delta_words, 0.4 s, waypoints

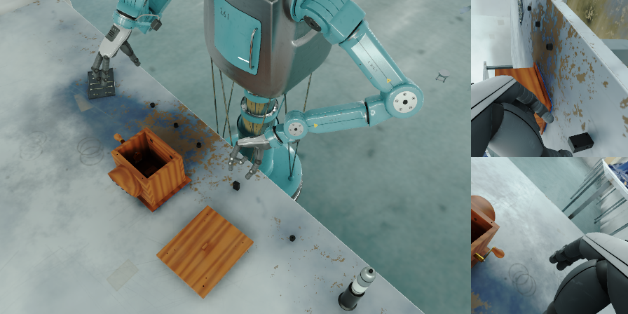R -328 779 880, 0 100 0, -74 0 -68, 96, tips 15 -12 123, 21 106 124, 4 106 125. L 21 983 674, -35 73 -59, 86 0 -51, 27, tips 15 -18 124, 15 -76 125, 6 -43 74. Base. Camera 1042, 1 80 59, 100 -1 0

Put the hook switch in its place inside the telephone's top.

R right 0 tipaway 0 L right 3 down 16 away 2 tipnear 1 cw 3 tipleft 1 open 1t500500500i500500500m500499500
